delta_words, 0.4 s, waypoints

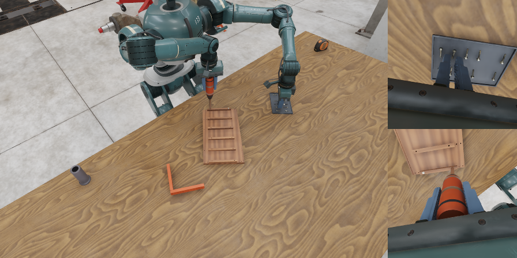R 23 687 820, 0 100 0, -100 0 -6, 36. L 361 822 823, 0 100 0, 18 0 98, 9. Base. Camera 851, -5 76 64, 100 7 0

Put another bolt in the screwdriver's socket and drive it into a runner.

R down 4 tipaway 0 close 36 L down 14 near 1 tipaway 0 open 1 B500500500
